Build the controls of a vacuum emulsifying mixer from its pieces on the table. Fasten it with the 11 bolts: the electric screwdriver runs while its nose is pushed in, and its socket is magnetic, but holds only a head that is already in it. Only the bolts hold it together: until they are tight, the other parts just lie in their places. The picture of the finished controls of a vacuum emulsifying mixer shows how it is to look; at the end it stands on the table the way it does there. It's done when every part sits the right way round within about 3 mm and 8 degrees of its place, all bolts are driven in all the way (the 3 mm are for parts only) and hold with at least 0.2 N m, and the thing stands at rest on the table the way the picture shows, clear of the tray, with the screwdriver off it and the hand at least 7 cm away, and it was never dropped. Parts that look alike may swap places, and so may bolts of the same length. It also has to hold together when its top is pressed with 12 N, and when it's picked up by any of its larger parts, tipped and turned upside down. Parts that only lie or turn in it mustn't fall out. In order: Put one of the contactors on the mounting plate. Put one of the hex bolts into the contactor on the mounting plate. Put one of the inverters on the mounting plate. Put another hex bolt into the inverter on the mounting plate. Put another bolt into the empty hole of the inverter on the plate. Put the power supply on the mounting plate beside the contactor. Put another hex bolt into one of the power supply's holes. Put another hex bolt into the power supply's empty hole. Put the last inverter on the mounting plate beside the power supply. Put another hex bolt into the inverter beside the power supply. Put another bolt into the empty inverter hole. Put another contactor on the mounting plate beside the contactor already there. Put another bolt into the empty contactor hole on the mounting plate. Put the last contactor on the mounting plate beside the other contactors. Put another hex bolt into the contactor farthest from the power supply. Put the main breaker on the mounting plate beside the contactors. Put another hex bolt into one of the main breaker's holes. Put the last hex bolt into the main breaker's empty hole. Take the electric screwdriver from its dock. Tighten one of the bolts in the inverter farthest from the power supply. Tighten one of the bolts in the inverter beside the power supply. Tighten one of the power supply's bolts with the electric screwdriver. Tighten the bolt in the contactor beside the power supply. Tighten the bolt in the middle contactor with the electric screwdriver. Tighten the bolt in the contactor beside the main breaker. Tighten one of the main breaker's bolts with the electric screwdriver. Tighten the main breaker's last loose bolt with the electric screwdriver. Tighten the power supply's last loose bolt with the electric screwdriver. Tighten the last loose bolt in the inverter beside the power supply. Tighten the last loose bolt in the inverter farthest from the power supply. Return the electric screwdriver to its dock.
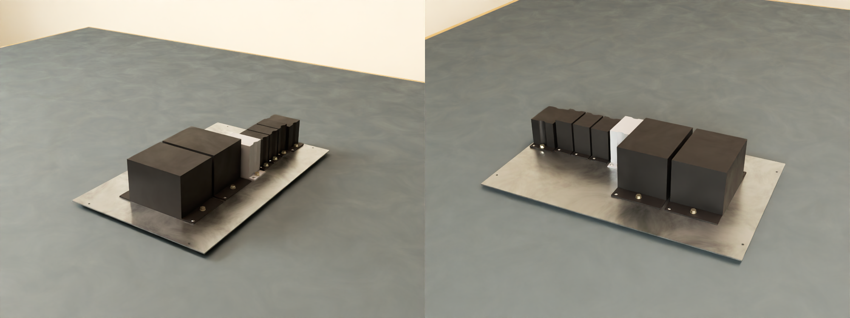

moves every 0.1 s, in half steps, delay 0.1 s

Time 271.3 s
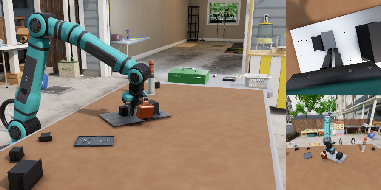C514 R484616604482593532587500549010

hold
hold
hold
hold
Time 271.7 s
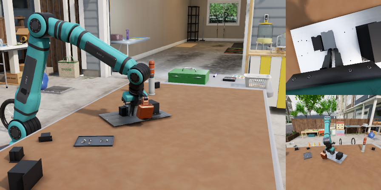C514 R484616604482593532587500549010

hold
hold
hold
hold
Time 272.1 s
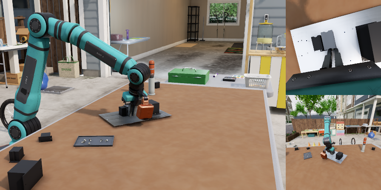C514 R484616604482593532587500549010

hold
hold
hold
hold
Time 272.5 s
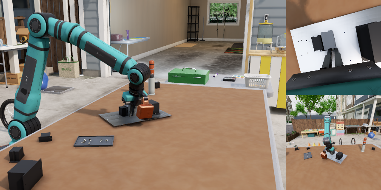C514 R484616604482593532587500549010

hold
hold
hold
hold
